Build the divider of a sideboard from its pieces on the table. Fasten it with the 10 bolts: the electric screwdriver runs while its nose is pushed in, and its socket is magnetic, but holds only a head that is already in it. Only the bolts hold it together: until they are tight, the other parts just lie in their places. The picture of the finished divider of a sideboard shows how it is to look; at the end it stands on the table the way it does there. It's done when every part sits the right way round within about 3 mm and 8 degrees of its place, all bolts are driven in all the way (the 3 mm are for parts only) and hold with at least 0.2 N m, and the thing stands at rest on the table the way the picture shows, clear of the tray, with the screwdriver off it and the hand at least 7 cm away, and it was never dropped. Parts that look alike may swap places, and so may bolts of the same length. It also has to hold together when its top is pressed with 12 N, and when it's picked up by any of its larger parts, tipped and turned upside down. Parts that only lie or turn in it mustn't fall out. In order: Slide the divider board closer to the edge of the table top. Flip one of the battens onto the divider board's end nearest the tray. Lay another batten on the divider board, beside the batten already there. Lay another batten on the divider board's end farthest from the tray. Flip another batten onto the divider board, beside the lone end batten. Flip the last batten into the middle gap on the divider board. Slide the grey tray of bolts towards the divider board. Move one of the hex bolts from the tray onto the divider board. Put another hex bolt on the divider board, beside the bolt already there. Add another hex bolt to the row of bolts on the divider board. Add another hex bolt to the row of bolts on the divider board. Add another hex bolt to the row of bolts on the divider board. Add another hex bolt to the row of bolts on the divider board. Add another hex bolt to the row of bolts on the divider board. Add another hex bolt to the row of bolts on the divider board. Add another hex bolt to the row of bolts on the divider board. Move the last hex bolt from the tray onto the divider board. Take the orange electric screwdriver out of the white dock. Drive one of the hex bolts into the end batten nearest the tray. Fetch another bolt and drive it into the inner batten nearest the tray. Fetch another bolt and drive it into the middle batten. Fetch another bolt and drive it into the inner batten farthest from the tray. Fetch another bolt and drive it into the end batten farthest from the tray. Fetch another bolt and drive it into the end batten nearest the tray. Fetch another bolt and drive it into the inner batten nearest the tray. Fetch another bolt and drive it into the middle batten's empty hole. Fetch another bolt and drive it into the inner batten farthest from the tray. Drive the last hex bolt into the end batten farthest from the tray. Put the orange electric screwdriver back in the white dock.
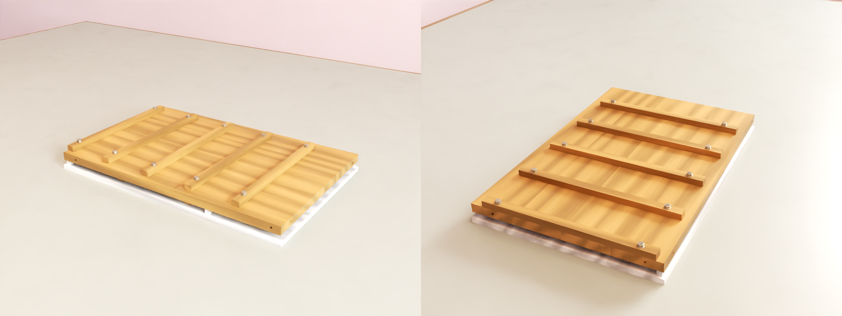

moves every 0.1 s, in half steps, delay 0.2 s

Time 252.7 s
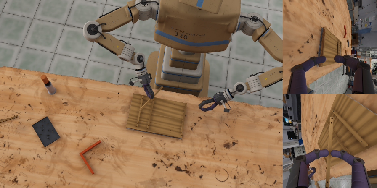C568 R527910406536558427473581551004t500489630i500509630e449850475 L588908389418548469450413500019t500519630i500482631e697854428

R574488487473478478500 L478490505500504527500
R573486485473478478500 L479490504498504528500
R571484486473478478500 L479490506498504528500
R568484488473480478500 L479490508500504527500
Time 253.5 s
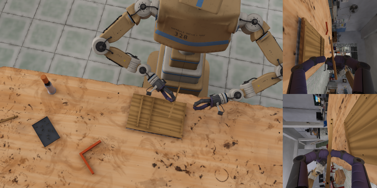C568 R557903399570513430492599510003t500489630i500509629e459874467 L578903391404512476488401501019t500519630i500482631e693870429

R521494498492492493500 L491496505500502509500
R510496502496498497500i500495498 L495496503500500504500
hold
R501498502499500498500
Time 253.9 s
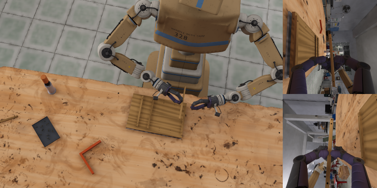C568 R566901397577500436500600499003t500489630i500509629e465879463 L575902391402501479499400501019t500519630i500482631e690874428

hold
hold
hold
B500498498
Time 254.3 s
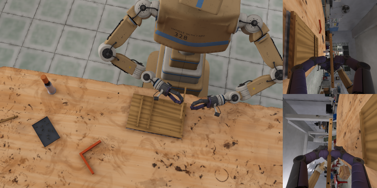C568 R566901397577498436501600499003t500489630i500509630e466879463 L575902391402500478500400501019t500519630i500482631e690875428

Ri500495497 B501488489
B503473474
R490498503500500500500 B504460460
B504452452
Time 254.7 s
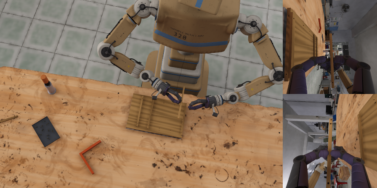C568 R561901398576499434500600499003t500489630i500509630e463880464 L570902392402499481500400501019t500519630i500482631e687875427

L499496503 B504450451
B504454455
B503464465
B502481481
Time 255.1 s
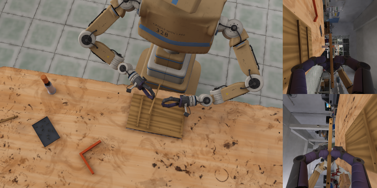C568 R525901404566499424500600499003t500489630i500509630e439879483 L532902397400500495500400501019t500519630i500482631e656875416

hold
hold
hold
hold
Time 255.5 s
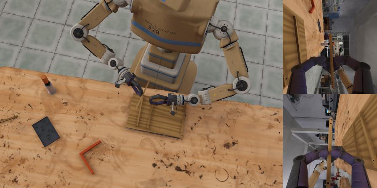C568 R513901408562499421500600499003t500489630i500509630e428879493 L521902400400500499500400501019t500519630i500482631e641875412

hold
hold
hold
hold
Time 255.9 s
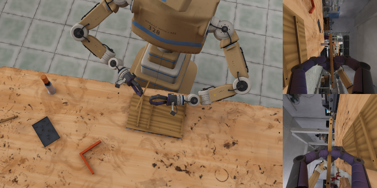C568 R513901408562499421500600499003t500489630i500509630e428879493 L520902401400500499500400501019t500519630i500482631e640875412

hold
hold
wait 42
L499498503500502500500
L496498502500504500500
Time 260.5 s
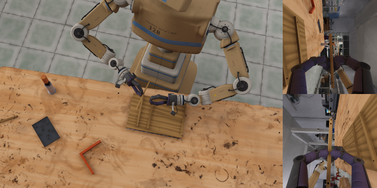C568 R513901408562499421500600499003t500489630i500509630e428879493 L520902400400500499500400501019t500519630i500482631e641875412

L494496501500510500500
L487496502500518500500
L482496500500524500500
L478494500500528500500
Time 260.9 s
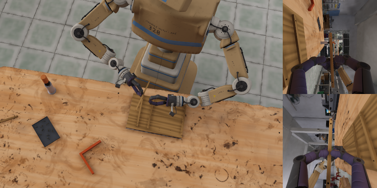C568 R513901408562499421500600499003t500489630i500509630e428879493 L519902401400500505500400501019t500519630i500482631e639875412

L476492501499530498500
L478492500499530498500
L480492501500528500500
L481494503500522500500
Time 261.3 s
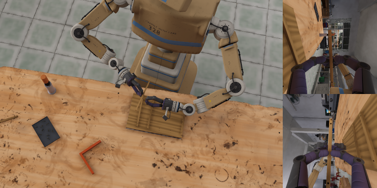C568 R513901408562499421500600499003t500489630i500509630e428879493 L514902401404500526500400501019t500519630i500482631e631873409

L482496505500516500500
L481496507
L484498508499502498500
L487498509
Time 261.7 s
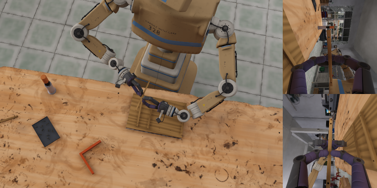C568 R513901408562499421500600499003t500489630i500509630e428879493 L510901402409500541500400500019t500519630i500482631e621874407

L492498506500500500500
L496498504
L498496505
hold
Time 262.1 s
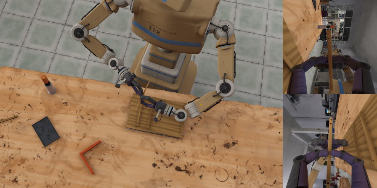C568 R513901408562499421500600499003t500489630i500509630e428879493 L508901403409500541500400500019t500519630i500482631e618874407

hold
L501498502
hold
Lt500499500i500502500
Lt500498500i500503499
Lt500497499i500505498
Lt500497499i500505498
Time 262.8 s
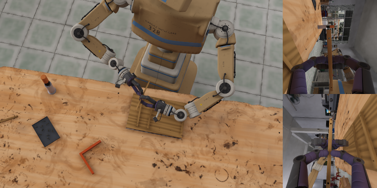C568 R513901408562499421500600499003t500489630i500509630e428879493 L507901403409500541500400500018t500518630i500483631e618874407

Lt500497499
hold
Lt500498500i500502500
Lt500498500
Li500502500
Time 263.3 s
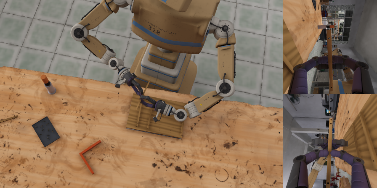C568 R513901408562499421500600499003t500489630i500509630e428879493 L507901403409500541500400500009t500514629i500488629e618874407

Lt500498499i500503499
hold
Lt500498499i500503499
Lt500498500
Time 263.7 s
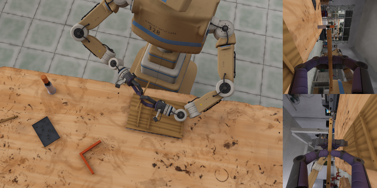C568 R513901408562499421500600499003t500489630i500509630e428879493 L507901403409500541500400500006t500513629i500490629e618874407

hold
Li500503499
Lt500498499
hold
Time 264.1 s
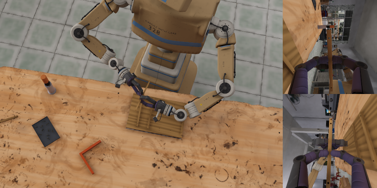C568 R513901408562499421500600499003t500489630i500509630e428879493 L507901403409500541500400500006t500512629i500490629e618874407

Lt500497499
hold
hold
Li500504498
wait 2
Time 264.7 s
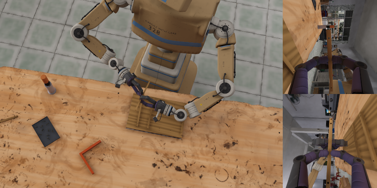C568 R513901408562499421500600499003t500489630i500509630e428879493 L507901403409500541500400500005t500512629i500490630e618874407

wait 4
Rt500502499i500496498
Rt500501500i500499500
Rt500499500i500501500
Rt500496500i500504500
Rt500494500i500506500
Rt500492500i500509500
hold
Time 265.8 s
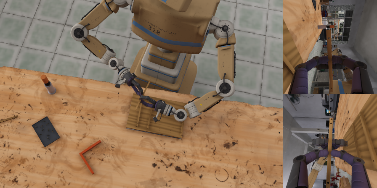C568 R513901408562499421500600499005t500488630i500510630e428879493 L507901403409500541500400500005t500512629i500490630e618874407

hold
Ri500502501
hold
hold
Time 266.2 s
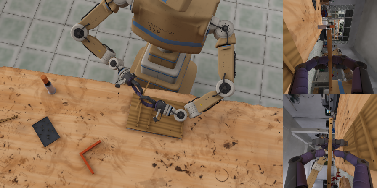C568 R513901408562499421500600499021t500480630i500519630e428879493 L507901403409500541500400500005t500512629i500490630e618874407

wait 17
R496498506
R493498513
R485496523
R476496532
R466494535500500504500 L503498501499500498500
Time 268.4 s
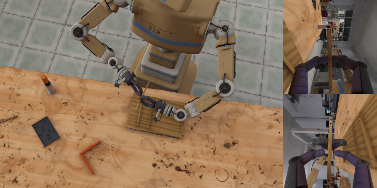C568 R512901409562499421500600499022t500480630i500519631e428879494 L507901403409500541500400500005t500512629i500490630e618874407

R461492533501502511500t500501500 L506500499497500495500
R457486526503502519500 L515502495495498487500
R454482519505502527500 L522506491495498480500
R451478514506502533500 L529510490492496475500
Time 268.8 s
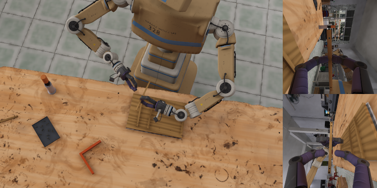C568 R504900416561503421495600500022t500481630i500519631e422876502 L508902403409504541497400502005t500512629i500490630e618873407

R447476511507504537500 L532512488489496470500
R449476510507504537500 L535514485489498465500
R450478512507504537500i500499500e485436528 L535514485489498465500
R449478510507504537500 L534514487489496465500
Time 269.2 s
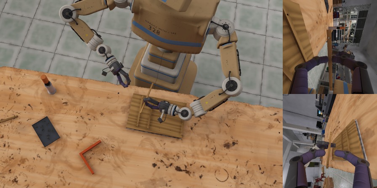C568 R493896419556521420470595504021t500481630i500519631e416863511 L514905400410524537477403507005t500512629i500490630e623863405

R449476510507502537500 L534514487489496465500
R450474512508502538500 L531514486489496465500
R450474512508504538500 L529516487489498465500
R453476513507504537500 L530516485489498465500
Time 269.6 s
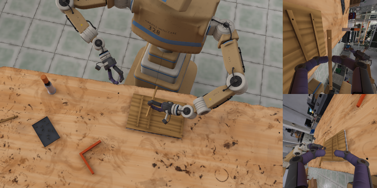C568 R481892421546539420446584510021t500481630i500518631e413851518 L522910396419549532453413514005t500512629i500490630e625851404

R453478513507504537500 L532514484487496466500
R453478513507504537500 L532512484487496466500
R450476512508506538500 L534514483489496465500
R450478512508504538500 L535516485489496465500
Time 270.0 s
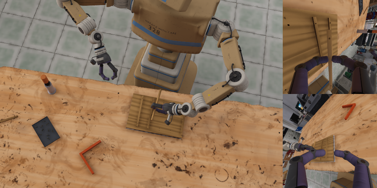C568 R470888424530553421426565515020t500481630i500518631e413842522 L529915392433570525432429519005t500512629i500490630e622841404

R453478513508504538500e510458488 L534518487489496465500
R454478515508504538500 L533518486489496465500e459486503
R456476515507504537500 L530518485489498465500
R457476513507504537500 L529516486490498467500
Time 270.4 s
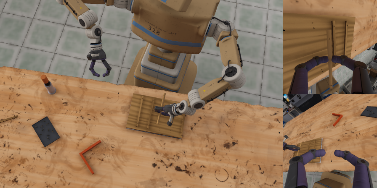C568 R458885427511563423411541521020t500481630i500518631e414835522 L537920388453586517416450521005t500512629i500490630e616833405

R454478510507506537500 L529518486489496465500e445496507
R459480507506504535500 L529516486487496466500
R465482506506504530500 L528518488488496468500e443510507
R476486505505504522500 L525516487489496470500e443518507
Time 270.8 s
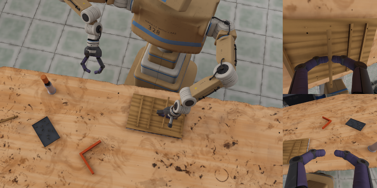C568 R446880430491567427404515525020t500481630i500518631e416827520 L544925384476597509406474522005t500512629i500490630e606831406

R488494504502502513500 L521516489491498473500
R496498502501500506500 L517512494495498480500e457522508
L511504499495498487500
R505496502
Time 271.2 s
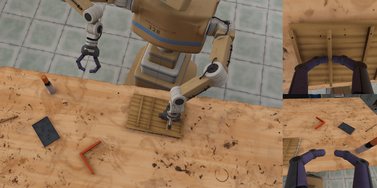C568 R441879430481567428404501527020t500481630i500518631e418822517 L549929381496600502402496521005t500512629i500490630e596832408

hold
L503498501
hold
hold
hold
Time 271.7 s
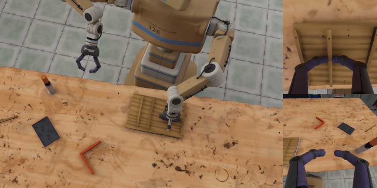C568 R441878430481567429404501527020t500481630i500518631e418822517 L550929381500600500402500520005t500512629i500490630e593834408

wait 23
L505496502502500499500
L509496500504500500500
L513498498506500499500
L516500496511502499500
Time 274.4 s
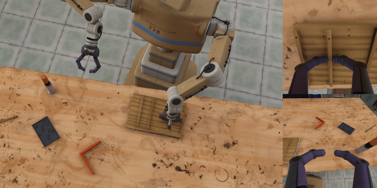C568 R441878430481567429404501527020t500481630i500518631e418822517 L551929381501600501402501520005t500512629i500490630e592834408

L516502496511502499500
L513504500509500500500e487524500
Re502500495 L510504502506500499500
L507506501
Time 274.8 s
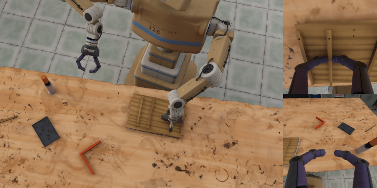C568 R441879430481567429404501527020t500481630i500518631e418822517 L553930380501600508402500521005t500512629i500490630e592835408

hold
L501496502
hold
L503500501
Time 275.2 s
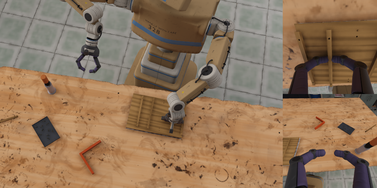C568 R441878430481567428404501527020t500481630i500518631e418822517 L554931380502599510402500521005t500512629i500490630e591839408

L503498501
hold
hold
hold
hold
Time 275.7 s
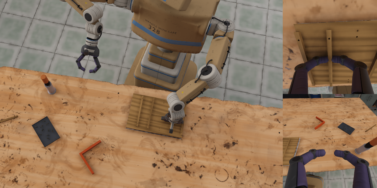C568 R441878430481567429404501527020t500481630i500518631e418822517 L554931379502599510402500521005t500512629i500490630e590839408

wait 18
L504498504500498500500
hold
L506498504
hold
L504498503
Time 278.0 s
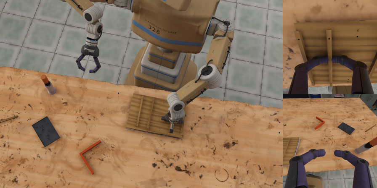C568 R441878430481567429404501527020t500481630i500518631e418822517 L554931380502599510402500520005t500512629i500490630e591839408

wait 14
Li500504499
Lt500499499i500502499
Lt500501500i500499500
Lt500502500i500498500
Lt500502500
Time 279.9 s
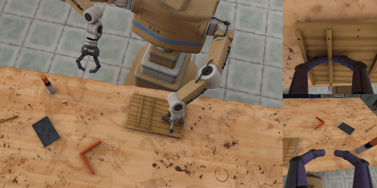C568 R441878430481567429404501527020t500481630i500518631e418822517 L554931380502599510402500520005t500512629i500490630e591839408

hold
hold
Lt500503500i500496500
hold
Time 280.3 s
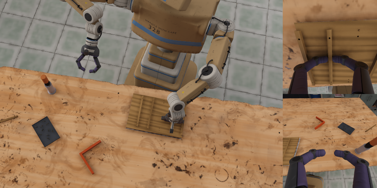C568 R441878430481567429404501527020t500481630i500518631e418822517 L554931380502599510402500520009t500514630i500488630e591839408

hold
hold
hold
hold
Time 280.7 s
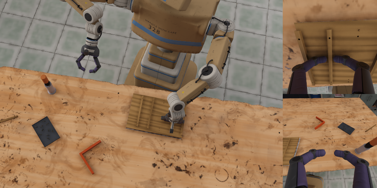C568 R441878430481567429404501527020t500481630i500518631e418822517 L554931380502599510402500520016t500517630i500484630e591839408

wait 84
R498500505500504500500
R492504511499510498500 L504496503
R482512518498516496500 L504494503
R473518522496524493500 L504494503
R467524528495530491500e500500500 L504494503
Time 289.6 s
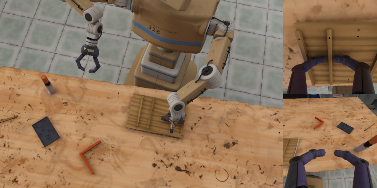C568 R439880432478567429405502532020t500481630i500518631e418822517 L554931380502599510402500520016t500517630i500484630e591839408

R463528532495534491500 L505494502
R463530534495536489500 L505494502
R463532532495536489500e502502490 L504492503
R462532535495536491500e505490488 L503492501
